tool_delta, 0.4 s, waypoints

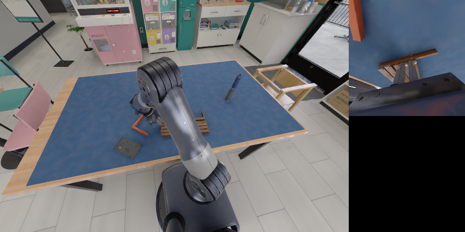R -93 644 428, 42 91 4, -11 1 99, 11. Base. Camera 687, 0 80 60, 100 0 0

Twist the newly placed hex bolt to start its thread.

R489500495499548497500 B500500500
